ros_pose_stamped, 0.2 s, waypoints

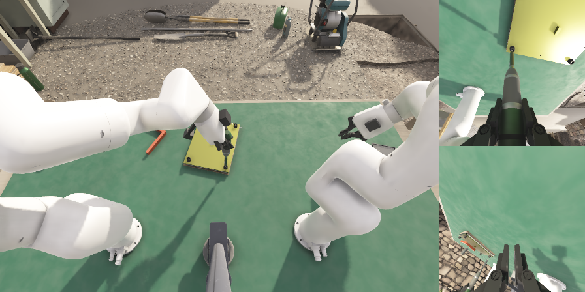R 411 -522 101, 3 60 -80, -72 -54 -43, 8. L 306 -31 223, -1 -46 -89, 100 -2 0, 30. Camera -90 -1 795, 55 -1 -84, -2 -100 0
right_pose: {position: {x: 0.4112, y: -0.5219, z: 0.1008}, orientation: {x: -0.871, y: 0.375, z: 0.112, w: 0.296}}
right_gripper: {position: 0.0083}
left_pose: {position: {x: 0.3063, y: -0.0305, z: 0.2232}, orientation: {x: 0.695, y: 0.679, z: -0.169, w: 0.164}}
left_gripper: {position: 0.0296}

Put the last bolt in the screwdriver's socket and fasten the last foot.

right_pose: {position: {x: 0.4057, y: -0.5681, z: 0.0977}, orientation: {x: -0.822, y: 0.496, z: 0.124, w: 0.252}}
right_gripper: {position: 0.0092}
left_pose: {position: {x: 0.3068, y: -0.0302, z: 0.2241}, orientation: {x: 0.695, y: 0.679, z: -0.169, w: 0.164}}
left_gripper: {position: 0.0003}
